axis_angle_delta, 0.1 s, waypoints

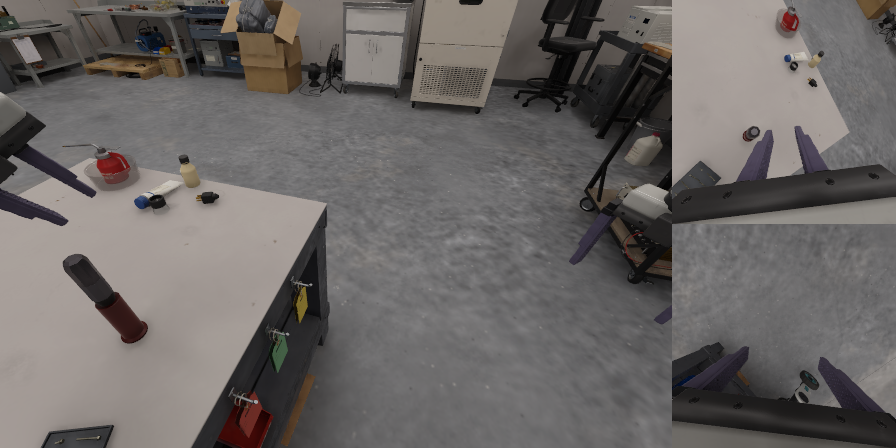R 493 -479 146, 0 0 -100, -88 -48 0, 128. L 474 385 316, 52 10 -85, 76 -51 40, 40. Base. Camera 155 3 564, 75 2 -66, 3 -100 0

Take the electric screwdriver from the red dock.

right position: 0.5 0.6 0.1; rotation: -0.20 -0.32 -0.93 0.8
left position: -0.5 0.7 0.0; rotation: 0.05 -0.57 -0.82 0.3; gripper: 3.9
base: 0.0 0.0 3.3
